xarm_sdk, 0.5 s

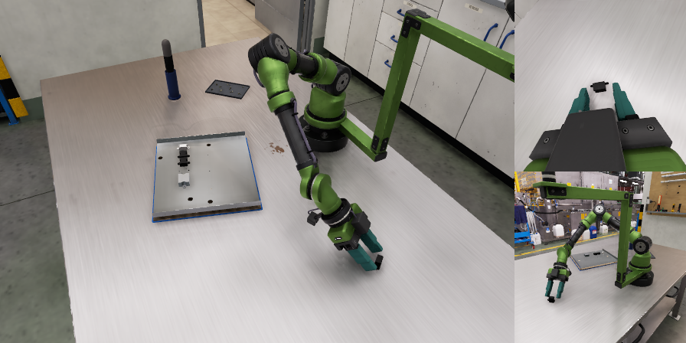R 170 460 26, -42 57 -71, 80 60 0, 45. Camera 634 802 752, -33 -66 -67, -90 44 0
arm.set_servo_cartesian([170.4, 459.7, 25.6, -179.8, -44.9, 126.6])
arm.set_gripper_position(409)

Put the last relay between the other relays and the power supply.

arm.set_servo_cartesian([169.6, 460.1, 20.2, -179.8, -44.9, 126.5])
arm.set_gripper_position(346)
